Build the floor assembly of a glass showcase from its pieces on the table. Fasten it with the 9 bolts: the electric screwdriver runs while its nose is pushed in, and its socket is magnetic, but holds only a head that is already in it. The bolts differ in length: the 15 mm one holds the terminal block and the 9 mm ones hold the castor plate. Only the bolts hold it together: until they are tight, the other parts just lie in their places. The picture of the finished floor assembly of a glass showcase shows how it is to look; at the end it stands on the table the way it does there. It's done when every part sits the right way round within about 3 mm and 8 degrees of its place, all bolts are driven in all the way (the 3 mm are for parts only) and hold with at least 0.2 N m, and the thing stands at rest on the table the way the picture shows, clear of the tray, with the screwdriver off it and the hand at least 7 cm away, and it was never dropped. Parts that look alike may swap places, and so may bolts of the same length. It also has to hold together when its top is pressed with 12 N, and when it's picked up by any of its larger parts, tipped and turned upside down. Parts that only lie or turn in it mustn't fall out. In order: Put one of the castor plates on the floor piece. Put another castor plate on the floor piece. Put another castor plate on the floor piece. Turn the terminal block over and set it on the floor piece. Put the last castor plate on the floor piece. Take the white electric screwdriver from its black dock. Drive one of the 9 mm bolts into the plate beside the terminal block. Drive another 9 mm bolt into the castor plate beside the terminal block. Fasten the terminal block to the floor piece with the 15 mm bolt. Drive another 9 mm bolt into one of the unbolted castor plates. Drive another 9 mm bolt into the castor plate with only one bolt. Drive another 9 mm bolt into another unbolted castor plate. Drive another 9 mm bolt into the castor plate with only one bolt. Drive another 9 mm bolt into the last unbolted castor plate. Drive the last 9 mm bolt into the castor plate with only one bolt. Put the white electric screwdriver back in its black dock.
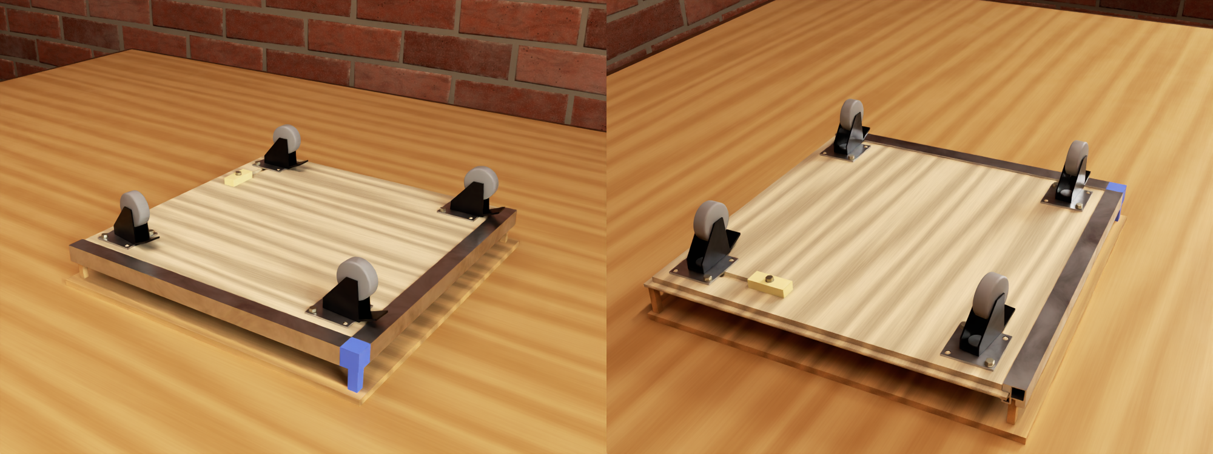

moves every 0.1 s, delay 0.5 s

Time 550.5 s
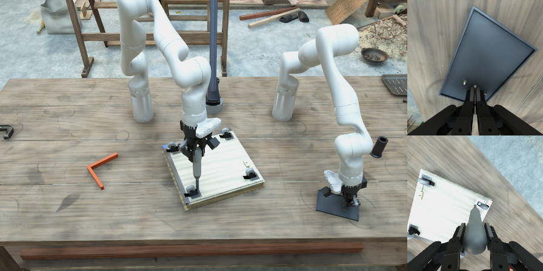C543 R493705444504600497428501430034e448600507 L630755435523597504484500599001e598620484

L500490500
L497486501500500502500
L494482502500500504500
L490478502500501506500
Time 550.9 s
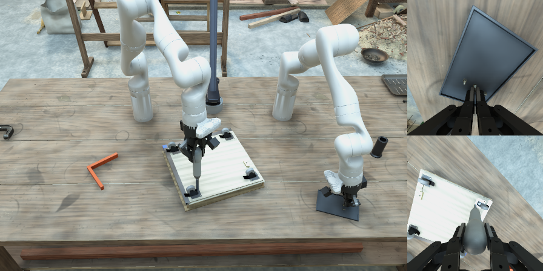C543 R493705444504600497428501430034e448600507 L630755435523597504484500599001e598620484

L485478504500501508500
L480476505500501510500
L476477507500501512500
L473478507500502514500
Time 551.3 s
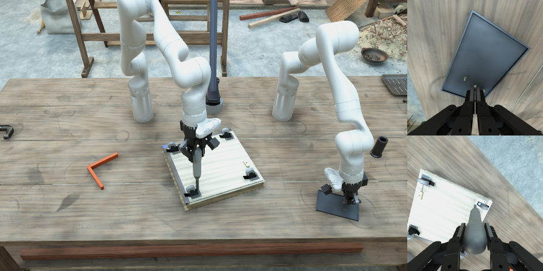C543 R493706444504600497428501430034e448600507 L629751435522597504484500599001e598618486

L472480507499502514500
L473482507499501514500
L473484507500501515500
L474487507500502515500
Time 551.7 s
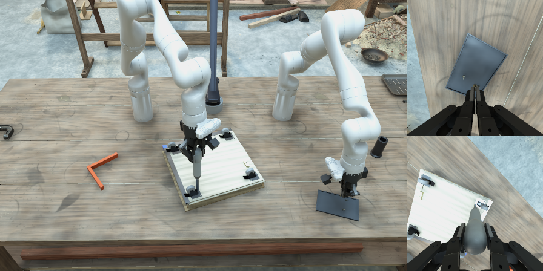C543 R493706444504600497428501430034e448600507 L624742437512599504485498599001e603611492

L474490507499502515500
L473492506499501514500
L474494507499501514500
L473497507499502515500e516502505
